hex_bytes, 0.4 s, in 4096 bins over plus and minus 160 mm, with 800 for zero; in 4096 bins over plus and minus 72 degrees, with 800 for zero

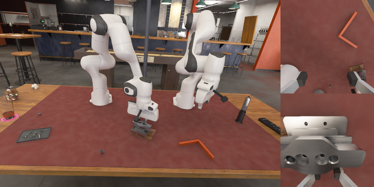R 45 548 784, 0 100 1, -92 0 40, 25. L 390 378 740, 0 100 0, -69 0 -73, 80. Camera 597, 3 41 91, 100 -6 0

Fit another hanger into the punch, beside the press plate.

83F8346D2800800800B036429817CD80080083B9F7
